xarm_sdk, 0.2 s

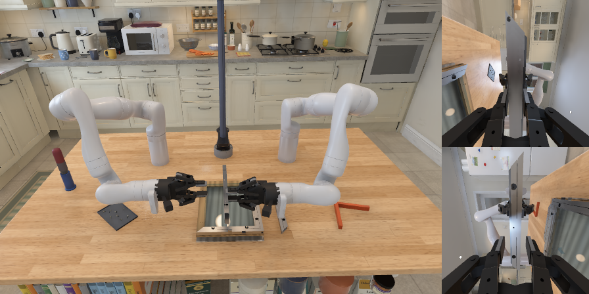R 519 -90 191, 0 100 0, 0 0 -100, 36. L 551 22 189, 0 -100 0, 0 0 100, 23. Camera 1246 -21 798, -86 1 -52, 2 100 -2
right.set_servo_cartesian([519.2, -90.4, 191.4, -89.8, -0.3, 0.2])
right.set_gripper_position(362)
left.set_servo_cartesian([551.0, 22.2, 189.3, 90.1, -0.1, 0.1])
left.set_gripper_position(228)

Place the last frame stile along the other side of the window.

right.set_servo_cartesian([518.9, -82.1, 191.4, -89.8, -0.3, 0.2])
left.set_servo_cartesian([551.0, 22.2, 189.4, 90.1, -0.1, 0.1])
left.set_gripper_position(1)
